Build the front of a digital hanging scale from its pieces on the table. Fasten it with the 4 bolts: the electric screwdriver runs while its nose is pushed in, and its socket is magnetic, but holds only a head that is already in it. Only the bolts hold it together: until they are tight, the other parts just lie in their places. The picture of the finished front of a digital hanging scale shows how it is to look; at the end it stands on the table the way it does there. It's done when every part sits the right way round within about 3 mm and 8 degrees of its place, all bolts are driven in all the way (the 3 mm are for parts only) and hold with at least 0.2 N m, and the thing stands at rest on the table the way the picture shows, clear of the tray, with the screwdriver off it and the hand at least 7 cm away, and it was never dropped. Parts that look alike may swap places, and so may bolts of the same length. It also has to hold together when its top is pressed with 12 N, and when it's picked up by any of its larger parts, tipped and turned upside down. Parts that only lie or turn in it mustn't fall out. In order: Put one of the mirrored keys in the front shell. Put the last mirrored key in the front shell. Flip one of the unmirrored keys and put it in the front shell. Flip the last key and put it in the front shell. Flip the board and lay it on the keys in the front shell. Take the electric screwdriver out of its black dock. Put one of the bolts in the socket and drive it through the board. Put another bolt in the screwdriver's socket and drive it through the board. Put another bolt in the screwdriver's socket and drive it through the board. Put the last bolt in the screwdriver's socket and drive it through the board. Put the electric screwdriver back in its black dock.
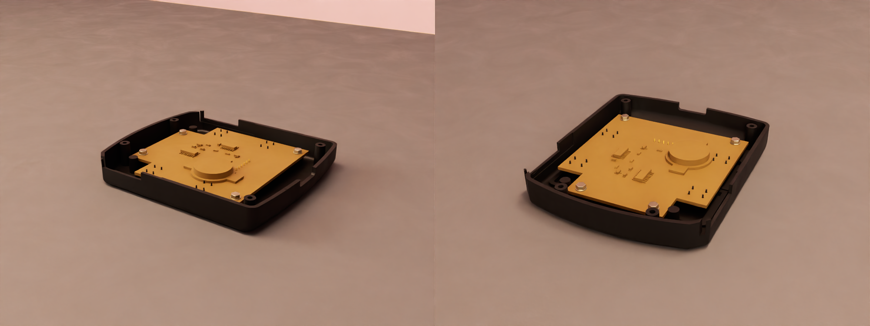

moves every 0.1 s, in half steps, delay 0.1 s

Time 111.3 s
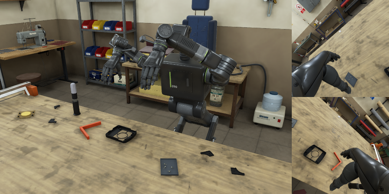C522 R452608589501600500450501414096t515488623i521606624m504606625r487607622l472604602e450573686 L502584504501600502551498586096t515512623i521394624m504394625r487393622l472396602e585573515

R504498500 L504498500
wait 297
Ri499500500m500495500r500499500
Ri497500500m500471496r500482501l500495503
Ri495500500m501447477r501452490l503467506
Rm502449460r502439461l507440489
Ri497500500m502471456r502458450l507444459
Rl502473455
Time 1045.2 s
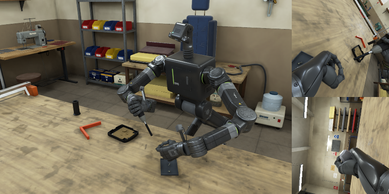C522 R488614515522443421407512465000t536565602i520537570m506535570r491530567l479529565e465648626 L518664499488528595586455524000t519461606i520449608m506455563r490457556l478458551e610633502

R514496497496492496500m500507485e505498490 L488500525517520487500
R510494499498494498500 L488498523515518487500
R506496500498496498500 L491496519513516491500
L493498514509512493500
L497498510504508496500
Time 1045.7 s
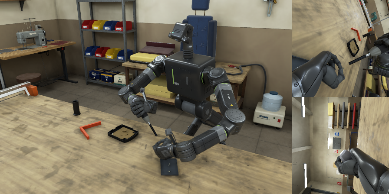C522 R492614514525439425410514459000t535565602i520537570m506535570r491530567l479529565e467648625 L515664505508513599583444501000t518461606i520449608m506455563r490457556l478458551e597635502

Rt498508495
hold
L500498504
R500496502
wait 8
Rt499508494
hold
Rl498512482
Rt498507495
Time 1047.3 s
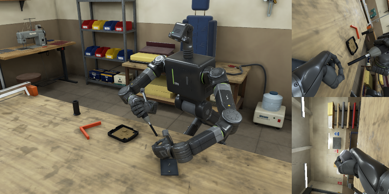C522 R492614514525439425410515458000t536566602i520537570m506535570r491530567l479529565e467649625 L515664506512511599582443497000t518461606i520449608m506455563r490457556l478458551e595635502

hold
hold
Rt498507496
hold
hold
Rm499507486
Rt498507496
hold
hold
hold
hold
hold
Rt498507496m500507486
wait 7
Rl499512481
hold
Rt498507495
hold
hold
Lt501493496
Rl498512481
hold
hold
hold
hold
hold
hold
R504498502t498507496
R508500501
R512504499
R514506497l498512482
R512508497
R508506499
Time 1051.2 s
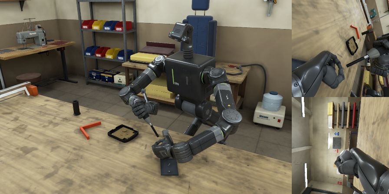C522 R494616513525439425410515458000t536565602i520537570m505535570r491530567l479529565e468649624 L515664506512511599582443497000t519461606i520449608m506455563r490457556l478458551e595635502

R504502500m500507485 L500496502
R502500502
R502498502
hold
Rr499511481
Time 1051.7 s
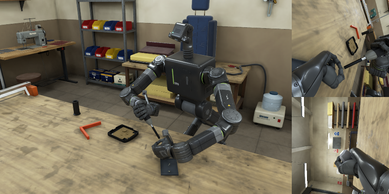C522 R495617512525439425410515458000t536565602i520537570m505535570r491530567l479529565e469650623 L515664505512511599582443497000t519461606i520449608m506455563r490457556l478458551e594635502

hold
hold
hold
hold
hold
Ri502508484m500507486r498511482
hold
Rl499512481
hold
hold
hold
hold
hold
hold
Rl498512482
Ri501508485
Rr499512482
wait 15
Rt497507496
Rr499512483
hold
hold
Rt498507496
hold
hold
R502496500
R502498498
R504498498r498511483
R504500500
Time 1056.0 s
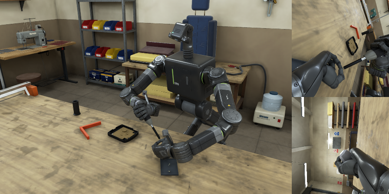C522 R495617512525439425410515458000t535565603i520537570m506535570r491530567l479529565e469650623 L515664505512511599582443497000t519461606i520449608m506455563r490457556l478458551e594635502

R504498500t498507495
R504498500
R502498500
R500500502
R500500504m499507486
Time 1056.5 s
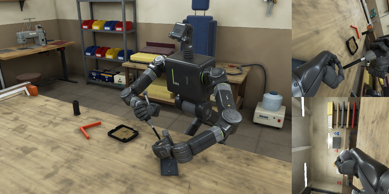C522 R496618511525439425410515458000t535565602i520537570m506535570r491530567l479529565e470651622 L515664505512511599582443497000t518461606i520448608m506455563r490457556l478458551e594635502

hold
R504496504 L500494504500500500500
R504494502t499507496
R504494500
Lt502493496
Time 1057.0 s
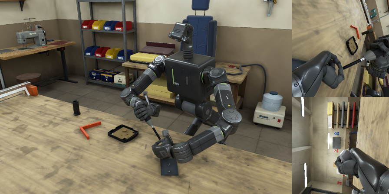C522 R496618512525439425410515459000t536565602i520537570m505535570r491530567l479529565e470651622 L515664505512511599582443497000t518461606i520448608m506455563r490457556l478458551e595635502

R502496498
R500496500
Rm500507486 L500496504
hold
R500498504t498507495
Rr499512483
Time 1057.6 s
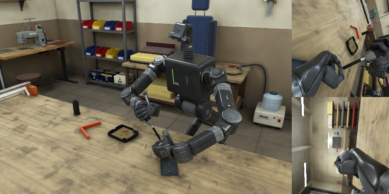C522 R496618511525439425410515458000t536565602i520537570m505535570r491530567l479529565e470651622 L515664505511511599582443497000t518461606i520448608m506455563r490457556l478458551e595635502

R502498504
hold
hold
hold
hold
hold
hold
hold
Ri501508484
Rt498506496
hold
hold
Lt503493496
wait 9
Rt497507497
hold
hold
hold
hold
Rt498508495
hold
Rr498511482
Rt498508494
hold
Ri501508485
hold
hold
Rm500507485
hold
hold
hold
hold
Rt499507496r499512483 L500496504498496502500
R500496504 L500496504494488506500
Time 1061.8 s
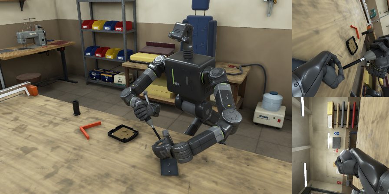C522 R496618511525439425410515458000t535565602i520537570m505535570r491530567l479529565e470651622 L515664505511511599582443497000t518461606i520448608m506455563r490457556l478458551e595635502

Re498494496 L502494504487482509500
R502494504 L504494502485478511500
R502494502 L504494502483476511500
R502494502 L502496502483474513500
R500494500m500507486 L502498502481472513500
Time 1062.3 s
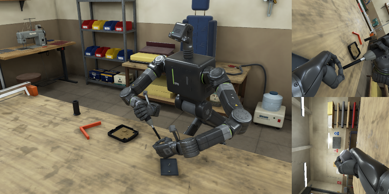C522 R496618511525439425410514458000t536565602i520537570m506535570r491530567l479529565e469650622 L515664505494521598585450516000t518461606i520448608m506455563r490457556l478458551e606635502

L502498502481472515500
L502496502481472515500
R502496504 L504496502481472515500
L504496504481470515500e559480510
R502496504 L504496504481470515500
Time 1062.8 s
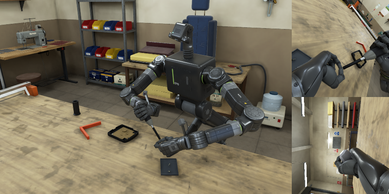C522 R496618511525439425410514458000t536565602i520537570m506535570r491530567l479529565e469650622 L514664505469534589584465542000t519461606i520449608m506455563r490457556l478458551e621633504

L502496504481468515500
R500496502 L502498504481468515500
R498496502 L502500504481470515500
L502498504481470515500
R500496504t498508495 L502498504483474513500
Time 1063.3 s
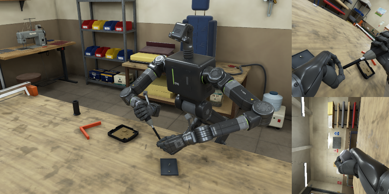C522 R496618511525439425410514458000t536565602i520537570m506535570r491530567l479529565e470650622 L514664505444541572573484566000t520461606i520449608m506455563r490457556l478458551e633628507

L502496504487480509500t500493497
Ri502508485 L502496504492488505500
L502498500494488504500e504490500
L500500500494488504500
L500498506494490506500
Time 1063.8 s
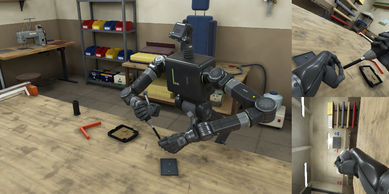C522 R496618512525439425410514458000t536565602i520537570m506535570r491530567l479529565e470650622 L515664504432543559563494577000t520461607i520448608m506455563r490457556l478458551e637624507

L499494512491492507500e511530513
R500494502 L499496510491490507500
L500496504491486507500t501494496
L500494502489484509500
L500496504487480509500e513582547
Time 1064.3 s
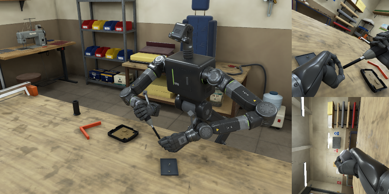C522 R496617512525439425410514458000t536565602i520537570m506535570r491530567l479529565e469650622 L514663505425542551557503582000t519461607i520448608m506455563r490457556l478458551e640631511

R502498502 L502498502489482509500
Rt497507495r498511482
Ri501508485 L500498502498496502500
hold
hold
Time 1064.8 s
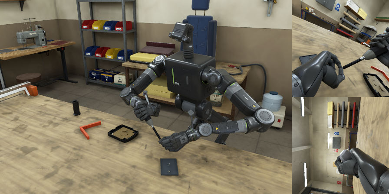C522 R496618511525439425410515458000t535566602i520537570m506535570r491530567l479529565e469650622 L514663505419541541549510587000t519461607i520448608m506455563r490457556l478458551e642644518

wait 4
Rt498507496
hold
Rr499512483 Lt500494496
hold
hold
Rm499507486
Lt501494497
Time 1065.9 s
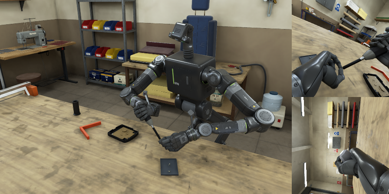C522 R496618511525439425410515458000t535565602i520537570m505535570r491530567l479529565e469650622 L514663505419541541549510587000t519461606i520449608m506455563r490457556l478458551e642644518

hold
hold
hold
hold
hold
hold
Rt499506496
Rm500507486
hold
hold
hold
hold
hold
hold
hold
Rt498506496
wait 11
Rt497507497
Ri501508484
hold
Rr498511482
hold
hold
Rt498508495
R500496502
Rt498508494
R498496502
R498498502m500507486
hold
hold
R502496504r499512483
hold
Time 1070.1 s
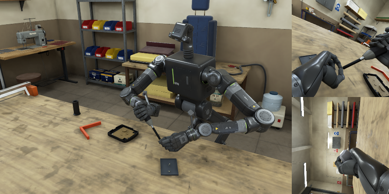C522 R495618511525439425410515458000t535565602i520537570m505535570r491530567l479529565e469650622 L514663505419541541549510587000t519461606i520448608m506455563r490457556l478458551e642644518

R502494504t499507495
R502494502
R502494500
Rt498507496
hold
R500496502
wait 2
Ri501508485 Li501506496
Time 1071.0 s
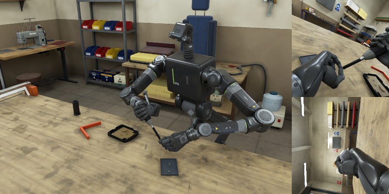C522 R496618511525439425410515458000t536565602i520537570m505535570r491530567l479529565e469650622 L514663505419541541549510587000t519461606i520448608m506455563r490457556l478458551e642644518

hold
R502496504
Li500507495
hold
hold
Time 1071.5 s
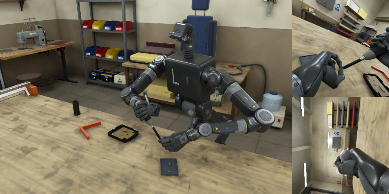C522 R496618512525439425410515458000t536565602i520537570m506535570r491530567l479529565e469650623 L514663505419541541549510587000t519461607i522449608m506455563r490457556l478458551e642644518

hold
Li496506496
Lt502494497
hold
Lt503494497
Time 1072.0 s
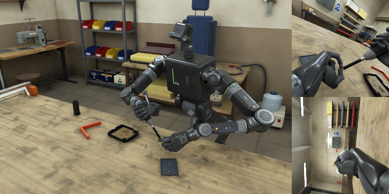C522 R496618512525439424410515458000t536565602i520537570m506535570r491530567l479529565e469650623 L514663505419541541549510587000t518460606i523450608m506455563r490457556l478458551e642644518

hold
Rt498506496
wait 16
Ri502508485
hold
hold
hold
hold
hold
hold
hold
Ri501508485
Rr498511482
hold
hold
hold
hold
Le500506504
Le499518510
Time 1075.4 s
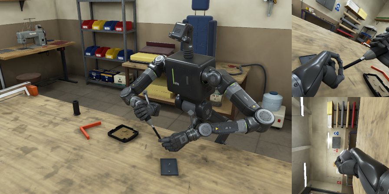C522 R496618512525439424410515458000t536565602i520537570m506535570r491530567l479529565e469650623 L514663505419541541549510587000t518460606i523449608m506455563r490457556l478458551e642644518

R500498502t497507496 Le497532518
Le496540524
Le494544530
Le492546534
Rt498507496 L500496504502504498500e491530519
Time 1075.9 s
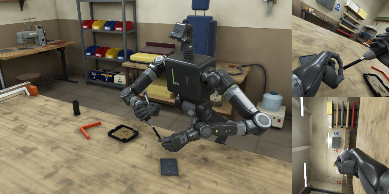C522 R496618512525439425410515458000t535565602i520537570m506535570r491530567l479529565e469650622 L514663505419541541549510587000t518460606i523449608m506455563r490457556l478458551e641651523

R502496504 L498496504506510494500
L496496502511518491500
R500494504 L498496500513522489500
L500498498515524487500
R502494504 L500498498517524485500
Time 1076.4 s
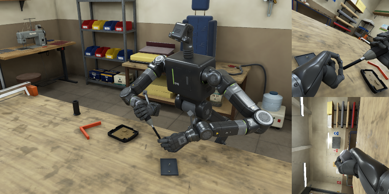C522 R496618512525439424410515458000t535565602i520537570m506535570r491530567l479529565e469650623 L514664505427542553559501581000t518460606i523449608m506455563r490457556l478458551e640646518

R504494502r499512483 L500498498517524485500
L498498502517528487500
L498496502519530487500
R500496502 L498496502519530485500
R498496502 L498496502519530485500
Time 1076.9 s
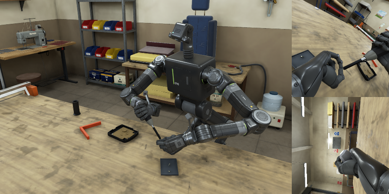C522 R496617512525439425410515459000t535565602i520537570m506535570r491530567l479529565e470651622 L514664505446540574574482565000t518460606i523450608m506455563r490457556l478458551e634642513

R500496502 L498498504519530485500
L498498504519530485500
Rt499507495 L498498502519530483500
L498498502519530485500
L498498502517530485500
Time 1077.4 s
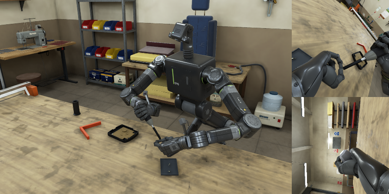C522 R496617512525439425410515458000t536565602i520537570m506535570r491530567l479529565e470651622 L514664505471532590584463540000t518460606i523450608m506455563r490457556l478458551e621645509

L498498504517528485500
L498498504517528485500
Rt498507496 L498498504517526487500
L498498502515526487500
L498498502515524487500e436484492
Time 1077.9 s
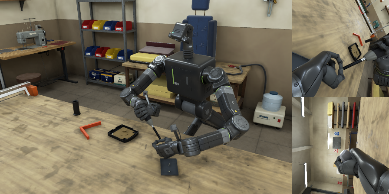C522 R496617512525439425410515459000t536565602i520537570m506535570r491530567l479529565e470651622 L514664505495520598585450514000t518460606i523450608m506455563r490457556l478458551e605646507

L498496502515524489500
L500496502511520491500
hold
R502498504
Rm499507486 L500496502500500500500
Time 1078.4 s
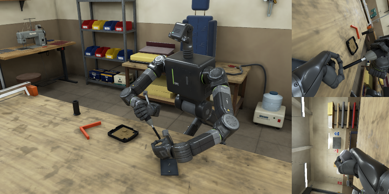C522 R496617512525439425410514459000t536565602i520537570m506535570r491530567l479529565e470651622 L515664505512511599582443497000t518460606i523450608m506455563r490457556l478458551e593643506

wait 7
Ri501508484
hold
Rm500507486
Rt497507496
hold
hold
hold
hold
hold
hold
Ri501508485
Rt498507495
hold
hold
hold
hold
hold
hold
Rt499507496
hold
hold
hold
hold
Rr498511482
hold
hold
hold
hold
hold
Rt498507496
hold
hold
hold
R502498502
hold
R500498504
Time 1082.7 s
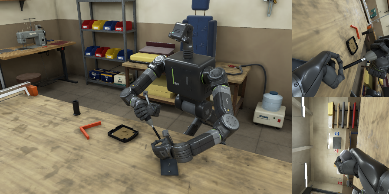C522 R496617512525438425410514459000t536565602i520537570m505535570r491530567l479529565e470651622 L515664505511511599582443497000t518460606i523450608m506455563r490457556l478458551e593643506

Rt498508495
Rm500507486l499512482
hold
R502496502r499512483
R504496502
hold
R502496500
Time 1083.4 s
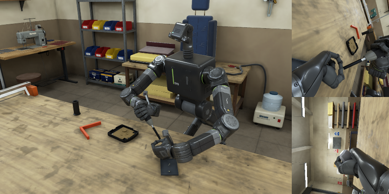C522 R496617512525439425410514459000t536565602i520537570m506535570r491530567l480529565e470651622 L515664505511511599582443497000t518460606i523450608m506455563r490457556l478458551e593643506

hold
R500498500l498512482 L500496504
hold
R500500504
hold
R502498504
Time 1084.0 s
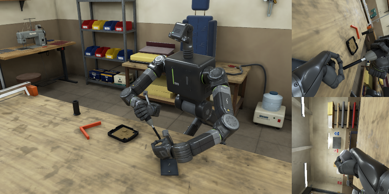C522 R496617511525439425410514458000t536565602i520537570m506535570r491530567l479529565e470651622 L515664505511511599582443497000t518460606i523450608m506455563r490457556l478458551e593643506

Rt497508495
hold
hold
hold
Ri502508485
Rl498512483
hold
Rt498508494
hold
hold
Rt498507495l498512482
hold
hold
Rt498507496i501508485
hold
hold
hold
Rt498507496
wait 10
Rr498511482
hold
Rl498512481
hold
hold
hold
hold
Rt498507496
hold
hold
L500496502496496502500
R500496504 L502496502492488505500
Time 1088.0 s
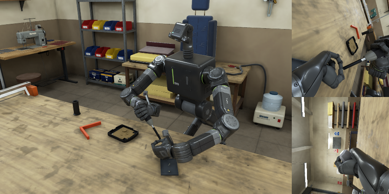C522 R496617512525439425410514459000t536565602i520537570m506535570r491530567l479529565e470651622 L515664505511511599582443497000t518460606i523450608m506455563r490457556l478458551e593643506

L502496502487480509500
L504496502485476511500e562502500
Rt498507495 L502496502483474513500
L502496502483474513500
L502496502483474515500
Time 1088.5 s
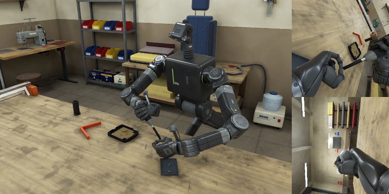C522 R496617512525439425410514458000t536565602i520537570m506535570r491530567l479529565e470651622 L515664505496520598585449514000t518460606i523450608m506455563r490457556l478458551e604644506

Rr499512483 L504496502481472513500
L504496502481470515500
L504496502481470515500
L502496502481470515500
L502496502481470515500
